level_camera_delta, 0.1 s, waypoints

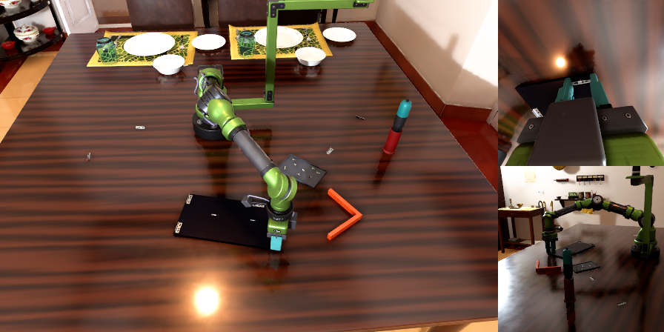R 76 842 560, 0 100 -1, -17 -1 -99, 35. Camera 865, 0 70 71, 100 0 0

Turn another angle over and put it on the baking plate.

R500503500500500500510
